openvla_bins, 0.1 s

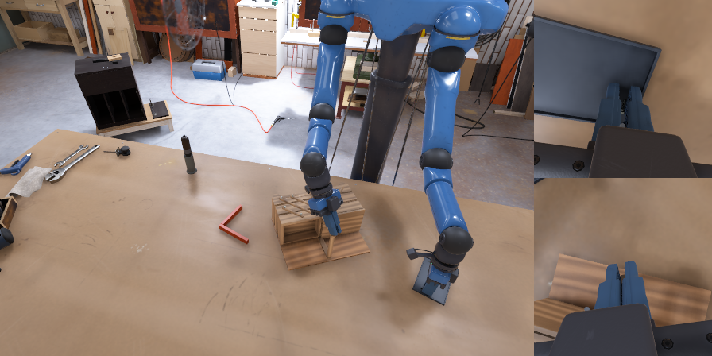R 213 163 1006, 34 91 22, -80 40 -44, 6. L 506 346 1003, -2 79 61, -50 52 -69, 10. Base. Camera 948, -1 -75 -67

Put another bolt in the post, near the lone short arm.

128 128 128 128 128 128 1 128 128 128 132 129 126 27 128 128 128
